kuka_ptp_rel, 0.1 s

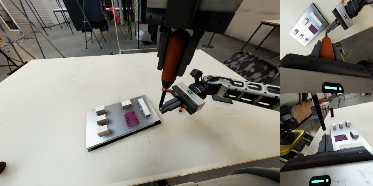R joints 54 74 -73 119 -24 59 -96, 294 -121 137, -26 95 -20, 96 26 0, 2. L joints 122 -5 -78 83 -59 101 -125, 289 -106 310, 0 0 -100, -65 -76 0, 34. Torso joints 301. Base. Head -8 46. Camera 120 -12 415, 69 -10 -72, -15 -99 0

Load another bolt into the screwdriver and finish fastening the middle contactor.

R: GRIP(0.0)
L: GRIP(0.0)
